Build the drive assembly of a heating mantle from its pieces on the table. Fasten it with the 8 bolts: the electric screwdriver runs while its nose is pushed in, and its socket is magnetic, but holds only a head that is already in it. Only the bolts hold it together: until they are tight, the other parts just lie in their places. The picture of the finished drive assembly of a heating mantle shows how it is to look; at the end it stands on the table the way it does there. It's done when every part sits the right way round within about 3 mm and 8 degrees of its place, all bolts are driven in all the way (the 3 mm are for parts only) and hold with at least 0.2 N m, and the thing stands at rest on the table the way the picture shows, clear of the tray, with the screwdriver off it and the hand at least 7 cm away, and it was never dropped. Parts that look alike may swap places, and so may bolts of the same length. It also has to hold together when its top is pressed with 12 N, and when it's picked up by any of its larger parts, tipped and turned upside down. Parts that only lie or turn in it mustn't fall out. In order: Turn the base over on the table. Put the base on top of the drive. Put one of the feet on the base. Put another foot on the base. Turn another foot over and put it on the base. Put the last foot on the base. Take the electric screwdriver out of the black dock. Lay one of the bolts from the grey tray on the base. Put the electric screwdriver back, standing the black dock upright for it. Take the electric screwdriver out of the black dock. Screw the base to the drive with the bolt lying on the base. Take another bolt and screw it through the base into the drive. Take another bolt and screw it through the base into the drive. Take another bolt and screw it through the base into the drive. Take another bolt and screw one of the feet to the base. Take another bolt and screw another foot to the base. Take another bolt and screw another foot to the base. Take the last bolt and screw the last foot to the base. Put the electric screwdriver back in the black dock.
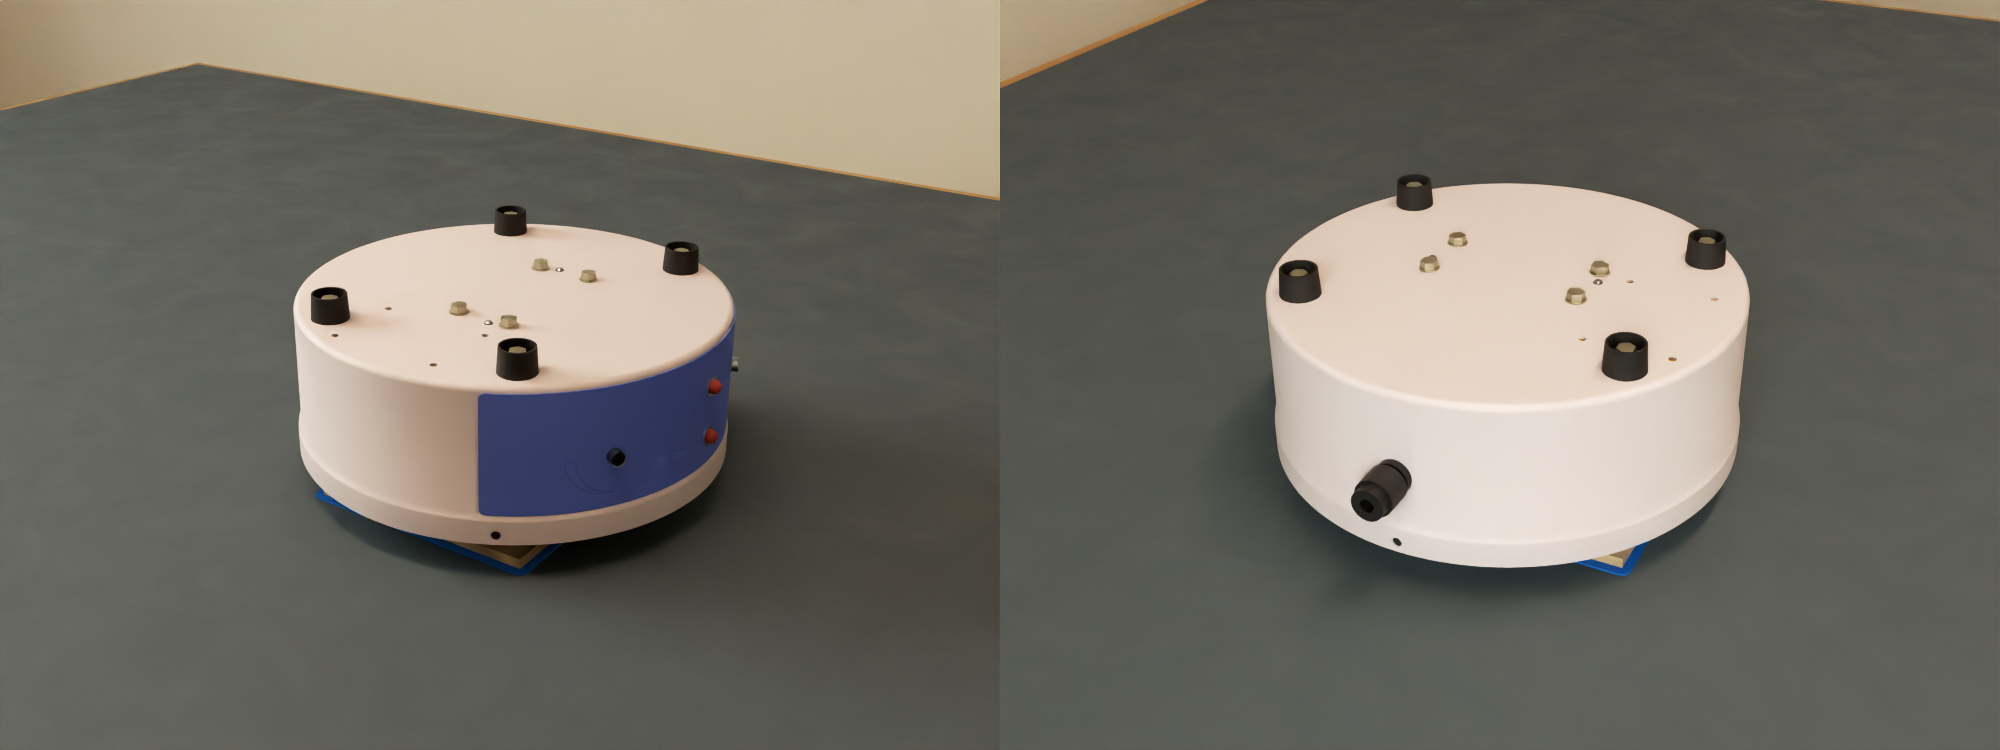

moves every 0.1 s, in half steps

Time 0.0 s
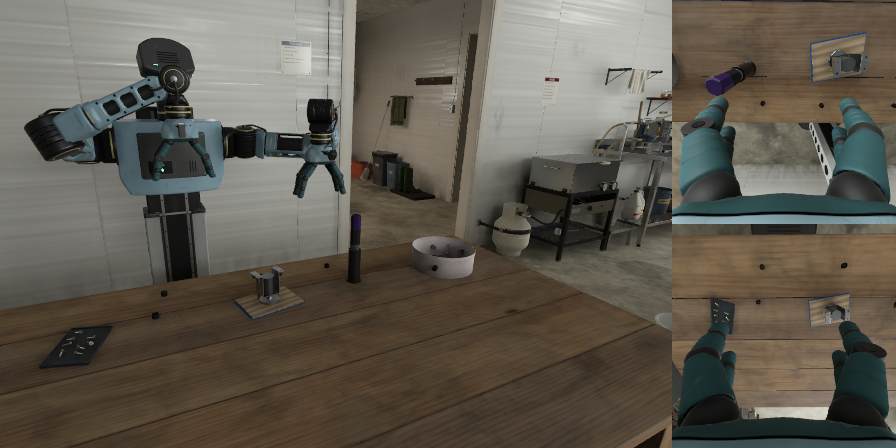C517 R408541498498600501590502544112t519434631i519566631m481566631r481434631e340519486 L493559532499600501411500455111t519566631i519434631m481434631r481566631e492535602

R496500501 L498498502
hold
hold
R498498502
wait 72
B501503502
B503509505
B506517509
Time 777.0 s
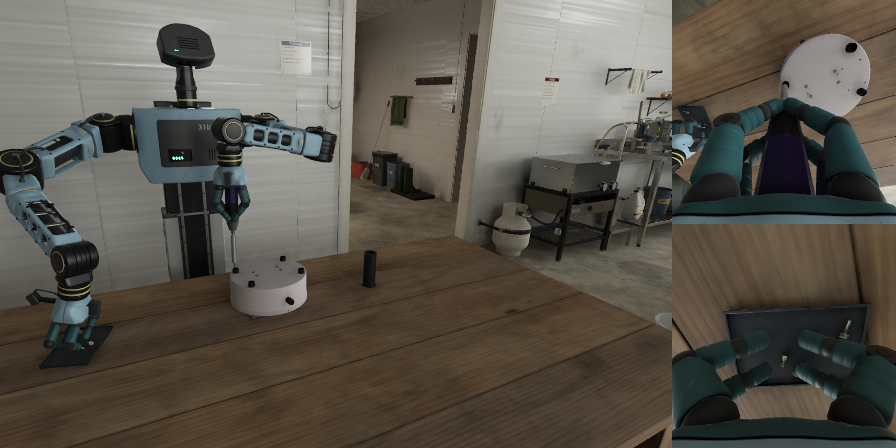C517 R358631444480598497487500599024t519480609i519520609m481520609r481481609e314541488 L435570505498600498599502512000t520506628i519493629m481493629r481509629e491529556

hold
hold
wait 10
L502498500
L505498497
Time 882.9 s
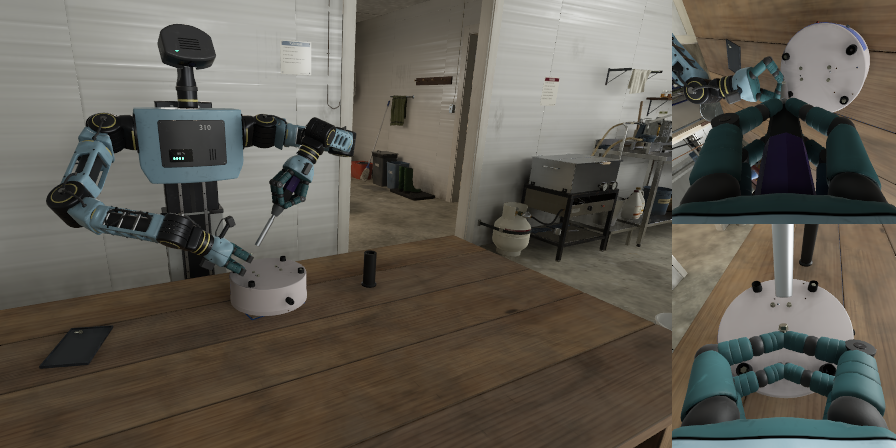C517 R446603496565556551561501421000t519495608i519505608m481505608r481495608e339562494 L467562512454581464573557537002t519509628i519491629m481493628r481508629e508532604

L487512495
hold
hold
hold
hold
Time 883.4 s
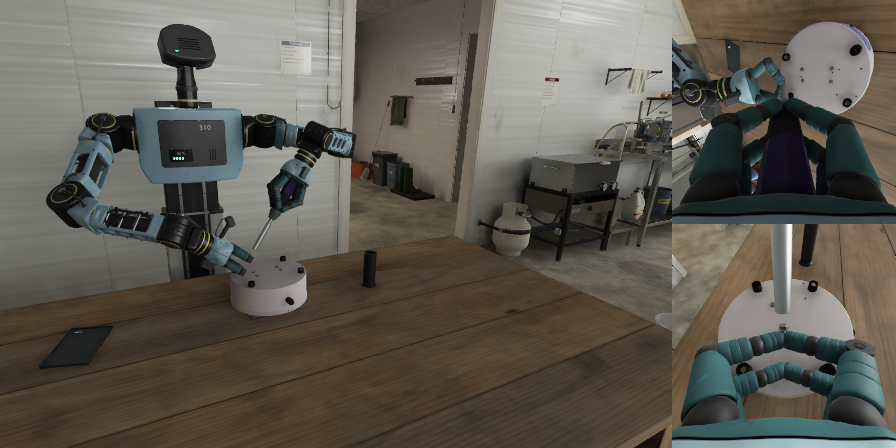C517 R446603496565556551561501421000t519495608i519505608m481505608r481495608e339562494 L465565511454581464573557537002t519509628i519491629m481493628r481508629e508533603

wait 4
L494500501
L492506498
L491510496
L491510496
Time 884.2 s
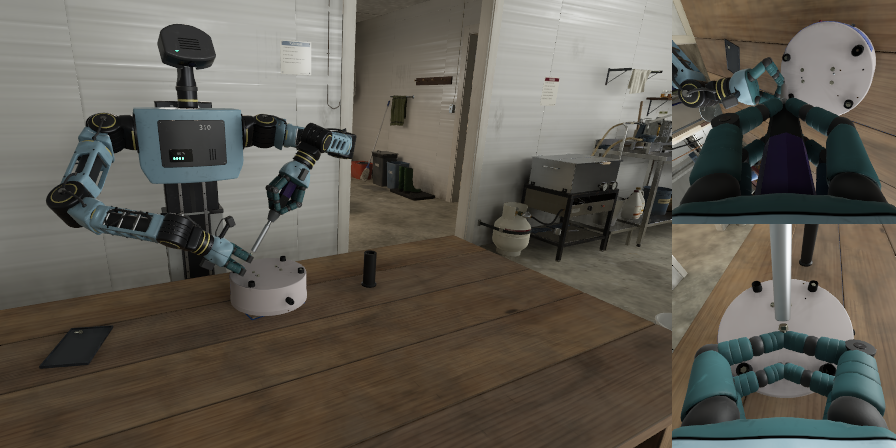C517 R446603496565556551561501421000t519495608i519505608m481505608r481495608e339562494 L464566510454581464573558537002t519509628i519491629m481493628r481508629e508533603

L491508496495510495500
L494504501488522489500
L496500501482532486500
R498496502 L495498503479538484500
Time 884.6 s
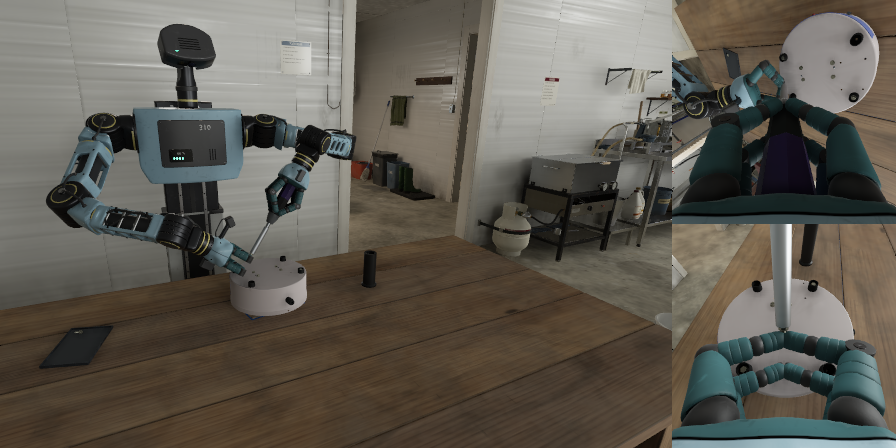C517 R446603495565556551561501421000t519495608i519505608m481505608r481495608e339562494 L464567510454581464579556526002t519509628i519491629m481493628r481508629e508534602

L494498501479538484500
L494498501479538484500
L494498501479538484500
L496498501479540484500
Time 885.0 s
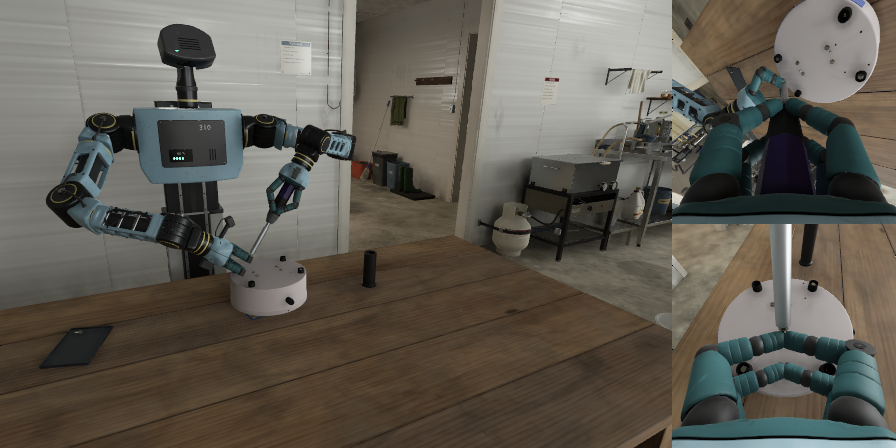C517 R445603495565556551561501421000t519495608i519505608m481505608r481495608e338562494 L464567510454581464587549499001t519509628i519491629m481493628r481508629e508534602

L498498502479540484500
L500500502479538484500
L497500504479538484500
L495500503479538484500
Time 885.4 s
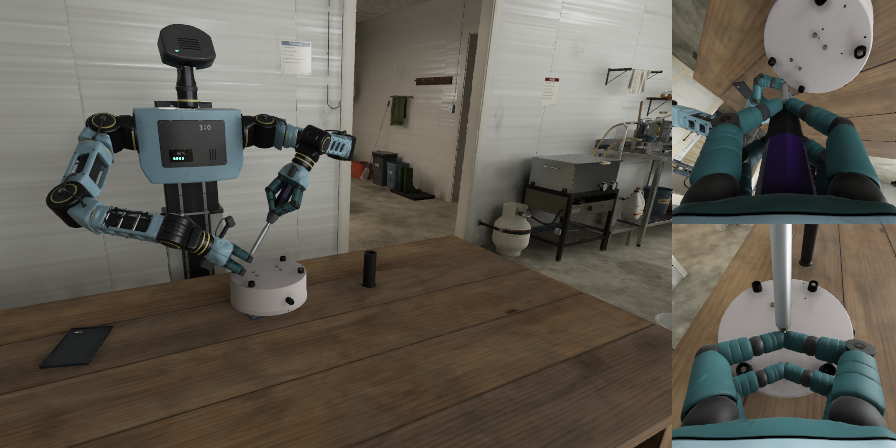C517 R446603496565556551561501421000t519495608i519505608m481505608r481495608e338562494 L464567510454581464588536469001t519509628i519491629m481493628r481508629e508535602

L495498503479538484500
L495498503479538484500
L496496501479538482500
R496500499 L498496502479538482500
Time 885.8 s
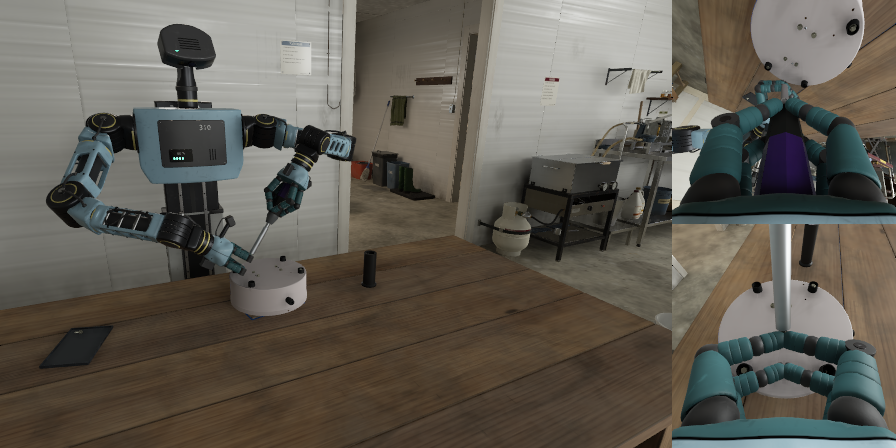C517 R446602496565556551561501421000t519495608i519505608m481505608r481495608e339562494 L464568510454581464581521445001t519509628i519491629m481493628r481508629e508535602

Ri500486487 L498498502479538484500r500478488
L498500502479538484500
L498500502479538484500
L496498501479538484500
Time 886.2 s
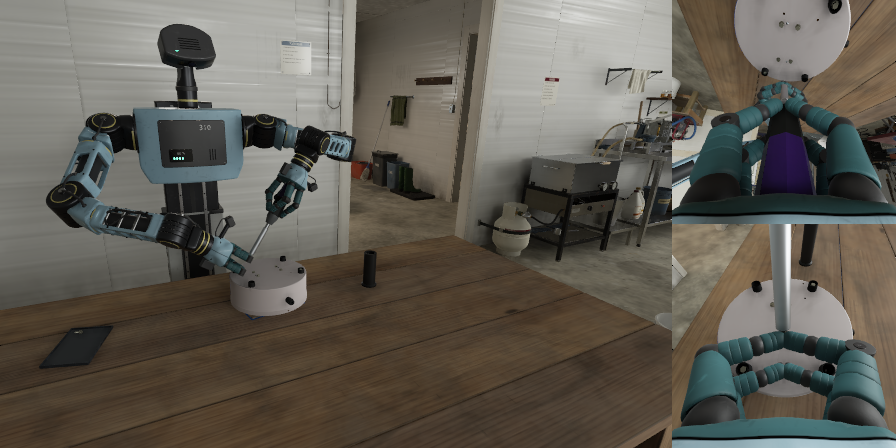C517 R446603495565556551561501421000t519495608i519505608m481505608r481495608e339562494 L464568510453581464567505426001t519509628i519491629m481493628r481508629e508535602

L496500501484528487500t499488495
hold
hold
Li500522488m500519489
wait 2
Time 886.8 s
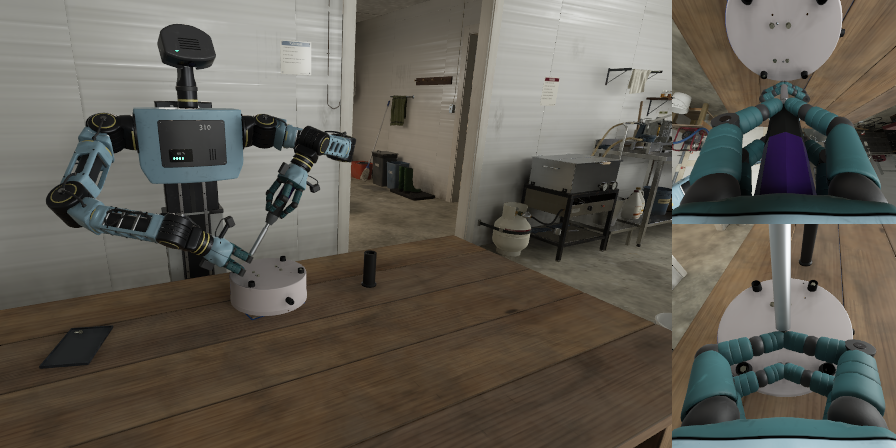C517 R446603495565556551561501421000t519495608i519505608m481505608r481495608e338562494 L464568510454581464560498420001t520508628i519491629m481493628r481508629e508536602

hold
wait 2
Le494528491
hold
Lt499488494
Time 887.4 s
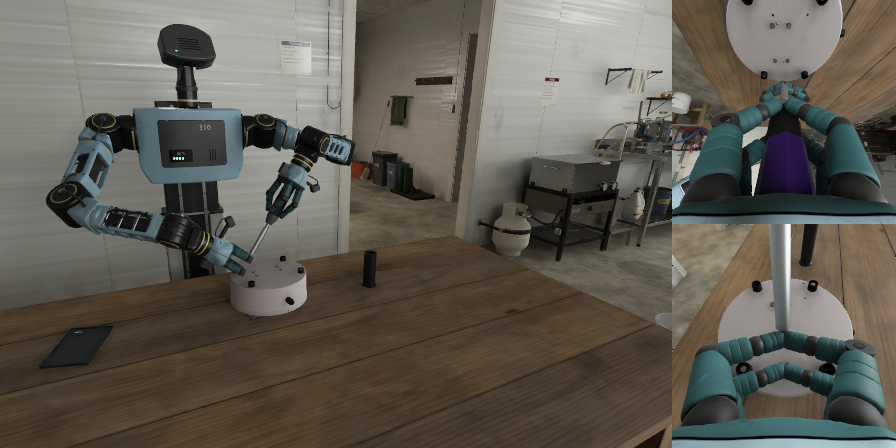C517 R446603495565556551561501421000t519495608i519505608m481505608r481495608e338562494 L464568510454581464560498420001t520508628i519491629m481493628r481508629e507538602

hold
hold
L496498501500502500500
hold
hold
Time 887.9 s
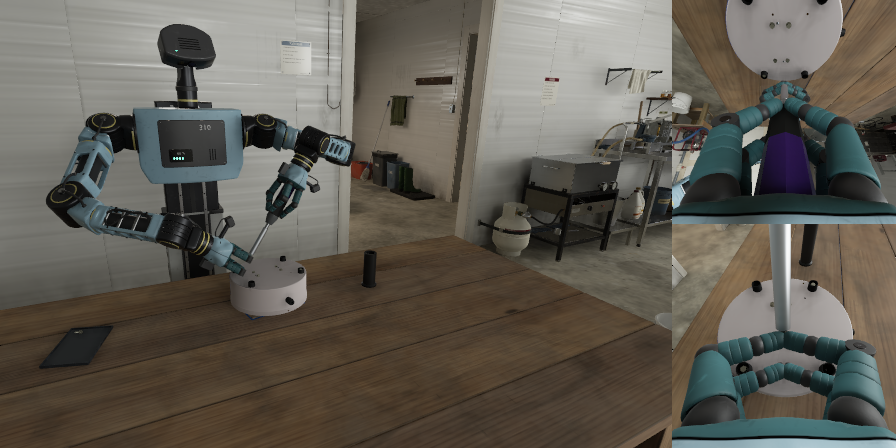C517 R445603495565556551561501421000t519495608i519505608m481505608r481495608e338562494 L464568510453581464559498419001t520508628i519491629m481493628r481508629e507539602

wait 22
Ri500486488
hold
hold
hold
hold
hold
hold
hold
hold
hold
Ri500487488r500514487
Rt500505496i500493495m500493494r500507494
Rt500499500i500501500m500501500r500499500
Rt500497500i500503500m500502500r500498500
Rt500495500i500505500m500504500r500496500
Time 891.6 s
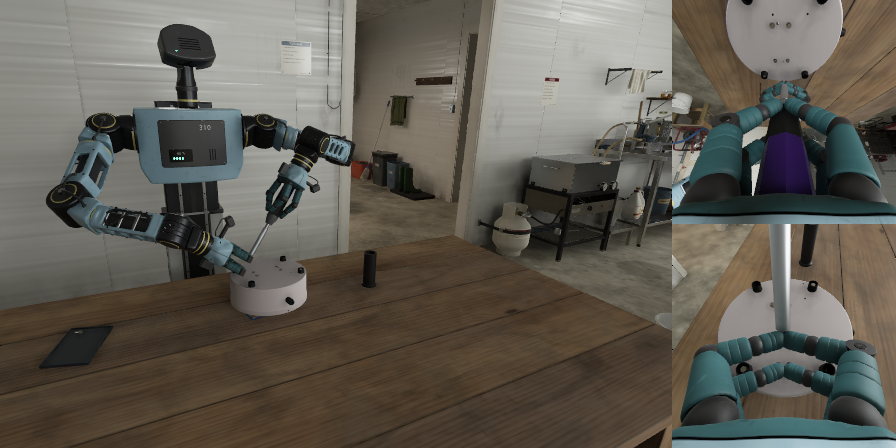C517 R446603495565556551561501421000t519494609i519506608m481507609r481493609e339562494 L464568510453581464559498419001t520508628i519491629m481493628r481508629e507539601

R498500502t500491500i500509500m500508500r500492500
Rt500490500
hold
Rt500498500m500503500
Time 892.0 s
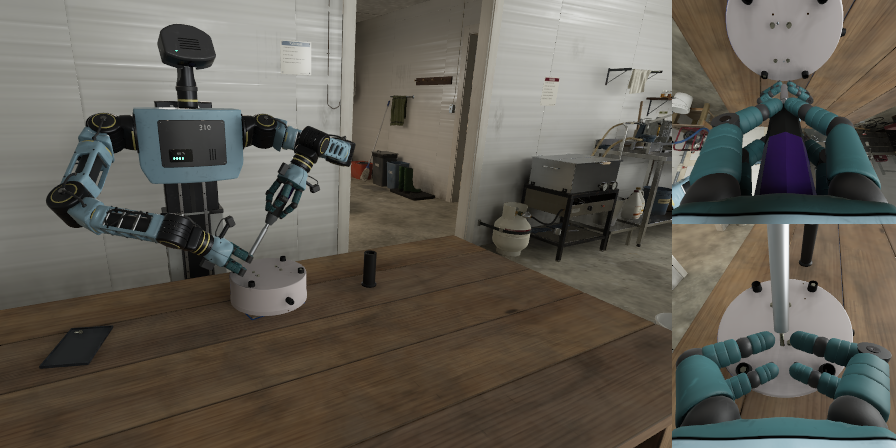C517 R446603495565556551561501421014t519484608i519514608m481514609r481486609e339562494 L464568510453581464559498419001t520508628i519491629m481493628r481508629e507539601

R494496499t500501501i500501501 L500490502502498498500
R489488496 L504480501506494499500
R482480490 L501474494513486496500
R478474488 L493476484521476496500
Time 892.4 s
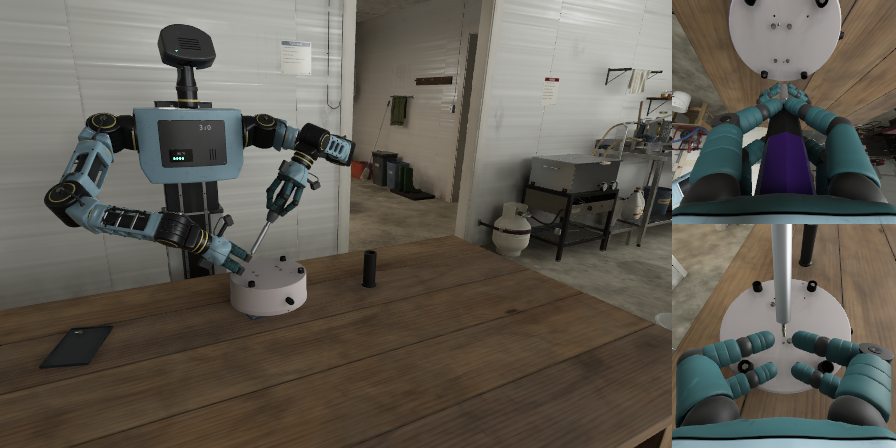C517 R445602495565556551561501421014t519484609i519515609m481515609r481485609e337561494 L464567510454582465561500421001t520508628i519491629m481493628r481508629e507539600

R471476484500502502500 L485482475525470495500
R463486483499504506500 L481486470528466493500
R447498479499508514500 L482490468526466493500
R428504472498514522500 L482492466526466493500
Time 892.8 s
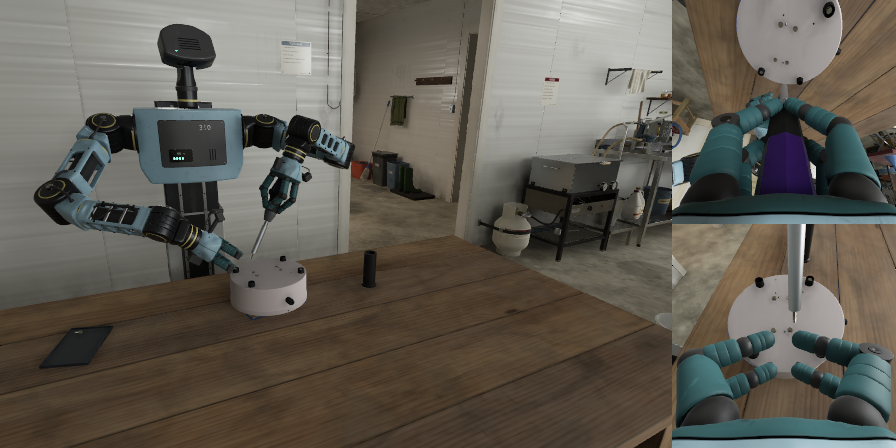C517 R438599491564559549559503419014t519485609i519515609m481515609r481485609e332559492 L462564505464589472576511436001t520508628i519491629m481493628r481508629e506539588

R409506464497518528500 L481492464524464490500m500519489
R396506459496520530500 L480492466524464490500
R392508461498522532500 L478492467522464490500
R393510463496524532500 L476494469520464490500
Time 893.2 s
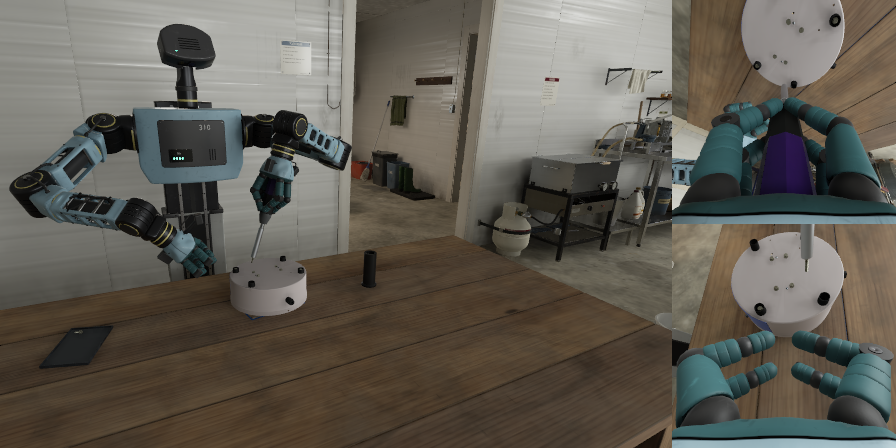C517 R421600484559570540547510412014t519485609i519515609m481515609r481485609e319554491 L459563498474594480588515456000t520508628i519491629m481494628r481508629e502537575

R395514465496524532500 L476494467521462488500
R395518465494524529500t500499500i500501500m500501500r500499500 L476496467521462488500
R393524465494524529500 L476496467519462487500
R392528467494524529500 L476498467517462487500e461474439
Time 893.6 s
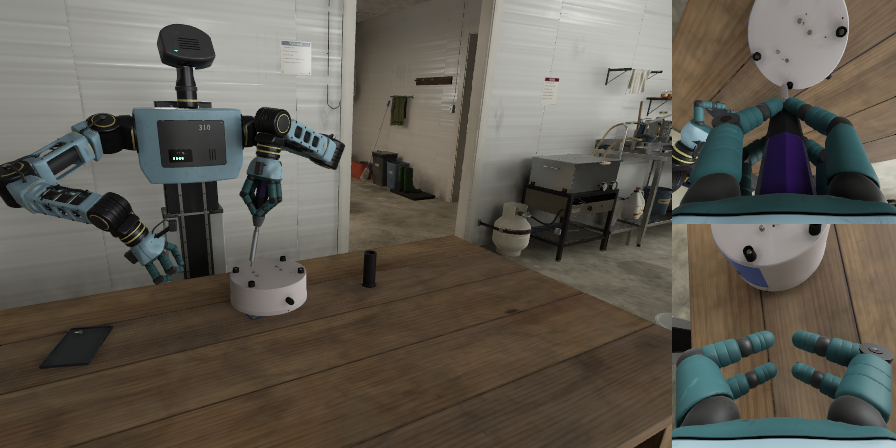C517 R402603478550582529531514406015t519484609i519515609m481516609r481485609e306548493 L455563492484598488597513479000t520508628i519491629m481494628r481508629e496534563

R394534469493524527500t500499500i500502500m500501500r500498500 L476502469515462485500e462466446
R396536470493526525500r500499500 L477506471515462485500e461460450
R398540468491526525500t500499500i500502500m500502500r500498500 L481510474513466484500
R401542464491526525500m500501500r500499500 L485514475509470487500
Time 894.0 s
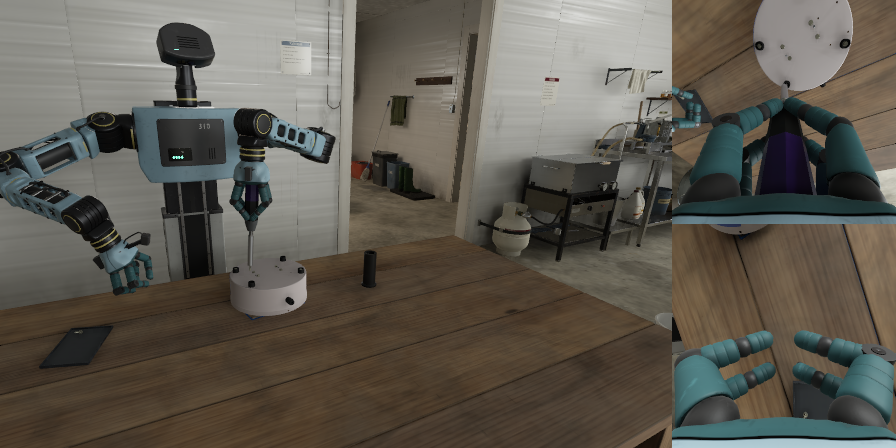C517 R385608472542589519515514402018t519483610i519517609m481516609r481483609e296543497 L452564487494600495600506501000t520508628i519491629m481494628r481508629e489528553

R403544465489526524500t500498500i500502500m500502500r500498500 L489522482506480491500
R405544465489526524500t500499500i500501500m500501500r500499500 L496526489
R405542465488528522500t500498500i500502500m500502500r500498500 L500522498
R405542467488528522500i500501500m500501500r500499500 L504512503
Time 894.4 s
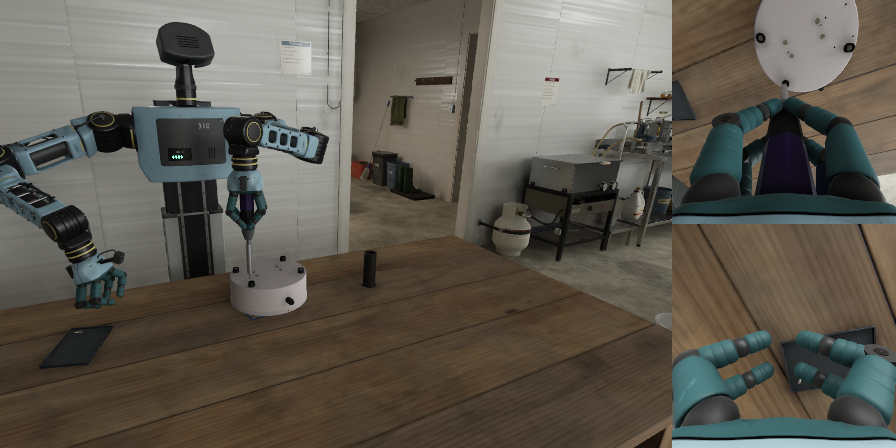C517 R366617465530595507495508400021t519481610i519519610m481518609r481482609e290541501 L450569483499600499599501512000t520508628i519491629m481494628r481508629e485529550

R416548471488524518500i500501500m500502500r500498500
R435552479491518515500
R460554488494512509500
R483548495
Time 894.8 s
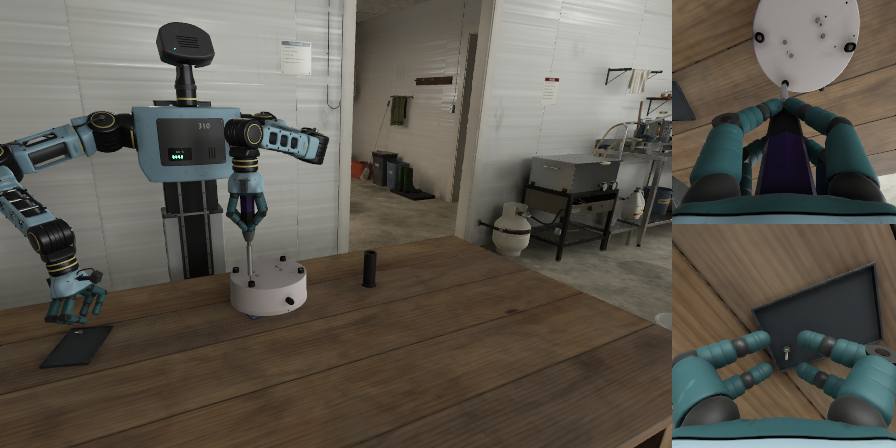C517 R353626460521598498482502402023t519480610i519519610m481520609r481480610e288541503 L450570484500600498599501512000t520508628i519491629m481494628r481508629e485529550

R496534499
hold
hold
hold
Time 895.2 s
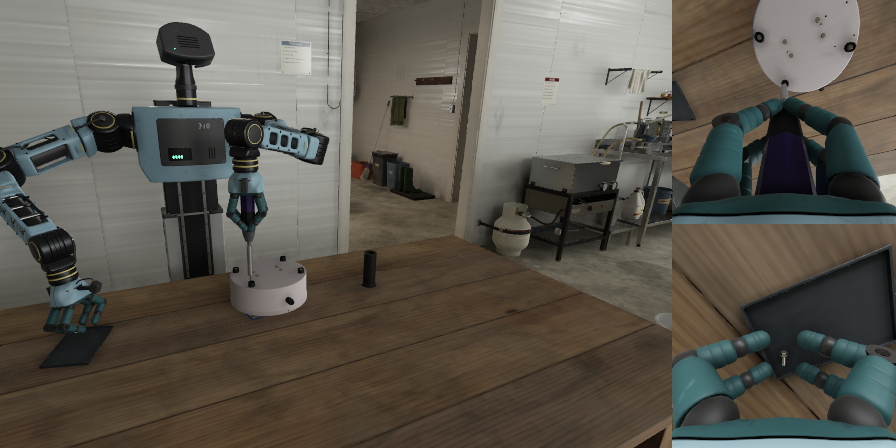C517 R352631460520598498481501402023t519480610i519520610m481520609r481480610e289543503 L450570484499600498599501512000t520508628i519491629m481494628r481508629e485529550

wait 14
L502498502
L504498501
L504502501
L502506502
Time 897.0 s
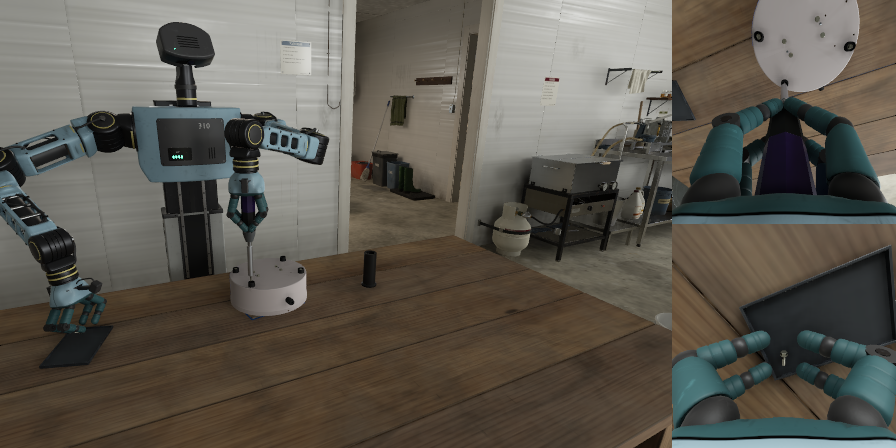C517 R352631460520598498482501402023t519480610i519520610m481520609r481480610e289542503 L451570483499600498599501512000t520508628i519491629m481494628r481508629e485529550

L501510504
L501510504
L501508504
L499506504
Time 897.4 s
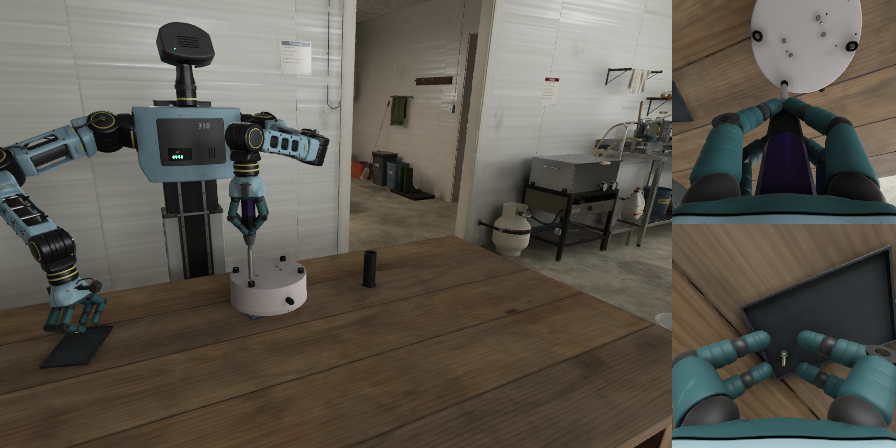C517 R352631460520598498482501402023t519480610i519520610m481520609r481480610e289543503 L451572483499600498599501512000t520507628i519491629m481494628r481508629e485530550

hold
L502502502
L502500502
hold
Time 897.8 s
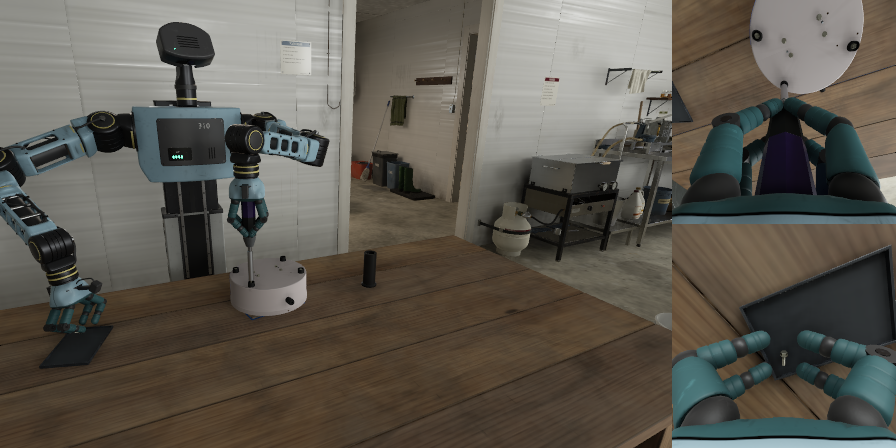C517 R352631460520598498482501402023t519480610i519520610m481520609r481480610e289543503 L451573483499600498599501512000t520507628i519491629m481494628r481508629e485531551

hold
L501500504
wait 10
L501498504
L501500504
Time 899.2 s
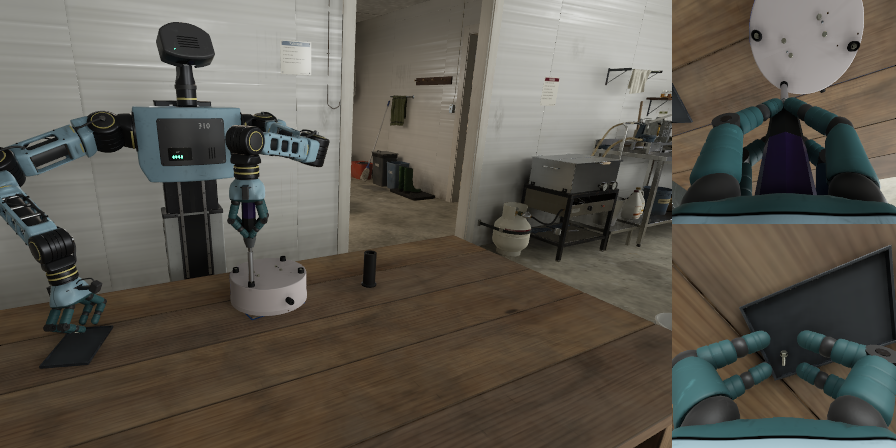C517 R352631460520598498482501402023t519480610i519520610m481520609r481480610e289543503 L451574483499600498599501512000t520507628i519491629m481494628r481508629e485531551

hold
L501502504
L503500505
L506500503
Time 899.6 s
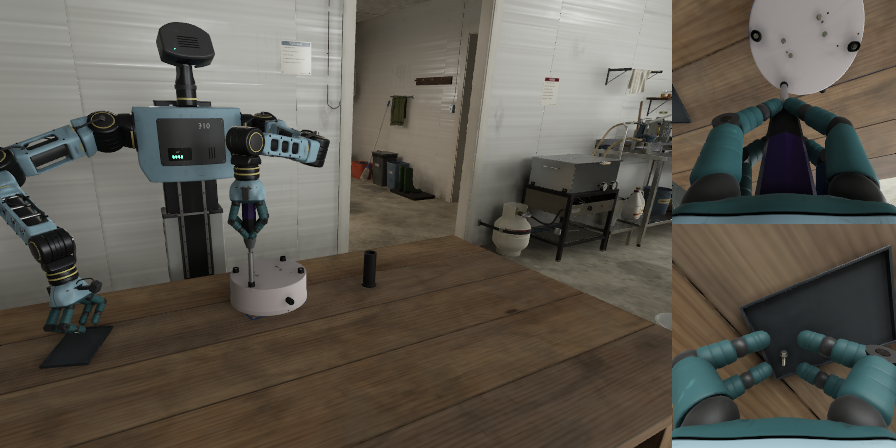C517 R352631460520598498482501402023t519480610i519520610m481520609r481480610e289542503 L451574484499600498599501512000t520507628i519491629m481494628r481508629e486531551

L506500503r500478488
hold
hold
L495498503m500519489
